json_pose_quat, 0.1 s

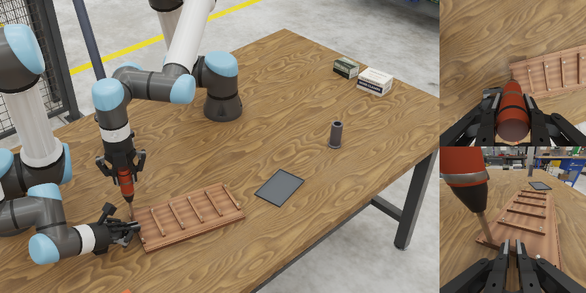R 368 -187 42, -6 90 -43, 100 7 0, 10. L 322 -157 186, 1 1 -100, 50 87 1, 38. Camera 1312 -627 1140, -60 49 -63, 65 76 -2
{"right": {"position": [0.368, -0.187, 0.042], "rotation": [0.390, -0.577, -0.618, -0.365], "gripper": 0.010}, "left": {"position": [0.322, -0.157, 0.186], "rotation": [0.002, 0.257, 0.966, 0.007], "gripper": 0.038}}

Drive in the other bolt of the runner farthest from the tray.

{"right": {"position": [0.367, -0.186, 0.038], "rotation": [0.389, -0.579, -0.620, -0.359], "gripper": 0.011}, "left": {"position": [0.322, -0.156, 0.181], "rotation": [0.001, 0.257, 0.966, 0.005], "gripper": 0.000}}
